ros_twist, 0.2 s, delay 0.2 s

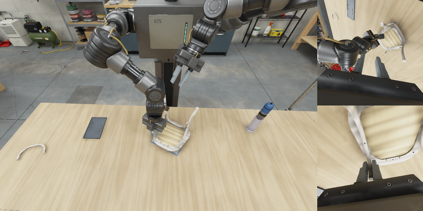R 511 -73 52, 11 -6 -99, 46 89 0, 13. L 427 31 334, 40 -44 -80, -7 86 -51, 31. Base. Camera 910 -15 713, -67 -5 -74, -5 100 -2

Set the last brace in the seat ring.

right_twist: {linear: {x: 0.000, y: 0.000, z: 0.000}, angular: {x: 0.00, y: 0.00, z: 0.00}}
right_gripper: {position: 0.022}
left_twist: {linear: {x: 0.000, y: 0.000, z: 0.000}, angular: {x: 0.00, y: 0.00, z: 0.00}}
left_gripper: {position: 0.031}
cmd_vel: {linear: {x: 0.000, y: 0.000}, angular: {z: 0.00}}
